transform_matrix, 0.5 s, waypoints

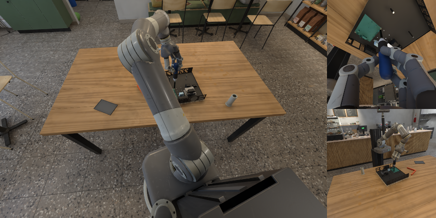R 612 -195 225, -29 -25 -92, 48 -87 8, 25, tips 0 -17 175, 30 5 173, 0 32 180, -30 7 174. Base. Head -22 57. Camera 5 130 781, 51 -20 -84, -37 -93 0
matrix: 0.824 0.485 -0.292 0.612 0.424 -0.871 -0.248 -0.195 -0.375 0.080 -0.924 0.225; gripper: 0.025; thumb: 0.000 -0.017 0.175; index: 0.030 0.005 0.173; middle: 0.000 0.032 0.180; ring: -0.030 0.007 0.174
base: 0.000 0.000 0.000
head: -0.383 0.993

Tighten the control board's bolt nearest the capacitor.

matrix: 0.832 0.483 -0.274 0.610 0.421 -0.870 -0.255 -0.193 -0.362 0.097 -0.927 0.225; gripper: 0.010; thumb: 0.000 0.003 0.166; middle: 0.000 0.000 0.168
head: -0.382 0.994
